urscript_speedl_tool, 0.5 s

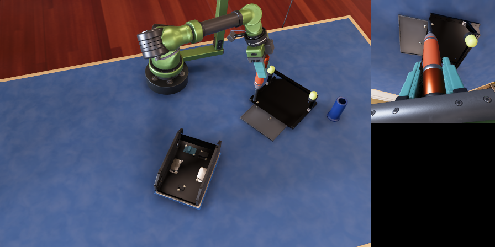R 263 895 844, 33 94 -13, 35 1 94, 35. Camera 1086, 0 82 57, 100 0 0

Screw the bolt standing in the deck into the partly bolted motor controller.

speedl(in_tool([-0.015, 0.008, 0.024, 0.00, 0.00, 0.00]), a=5)
rq_move(188)
